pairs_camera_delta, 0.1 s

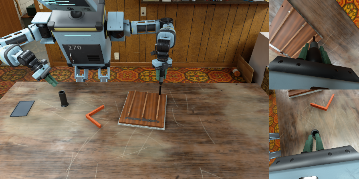R -474 -34 1243, 62 68 39, -11 56 -82, 12. L 164 -76 1292, 1 83 56, 92 -23 33, 36. Base. Camera 1587, 0 -83 -56

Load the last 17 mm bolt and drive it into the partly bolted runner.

R: position x=+0 y=+0 z=+0 rotation rx=+0.1 ry=-0.1 rz=+0.1 | L: position x=-2 y=-2 z=-1 rotation rx=+0.2 ry=-0.2 rz=+0.3 grip=-36 | base forward=+0 left=+0 turn_left=+0.0
